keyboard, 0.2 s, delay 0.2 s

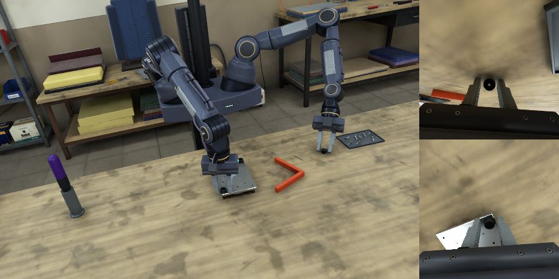R -33 647 793, 1 100 0, -99 1 11, 30. L 357 672 1003, -30 75 -59, 89 0 -45, 30. Base. Camera 688, -6 50 86, 99 12 0

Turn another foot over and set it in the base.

L> a1 r1 s1 i4 l2
